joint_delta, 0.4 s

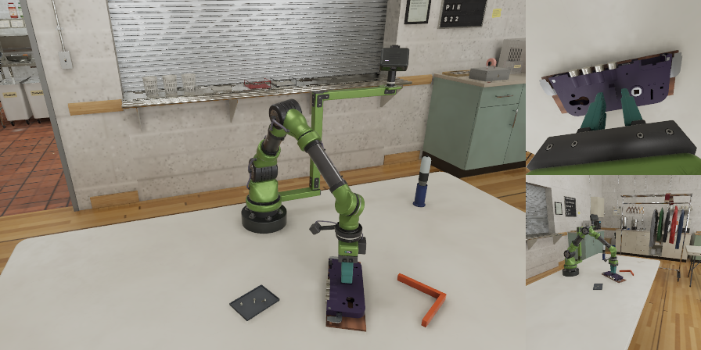R joints -1 34 14 98 -23 57 -59, 435 103 61, 0 4 -100, -88 47 2, 30. Camera 1160 -344 725, -88 26 -40, 29 96 -2

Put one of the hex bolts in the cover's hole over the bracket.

R504494498503502504502500
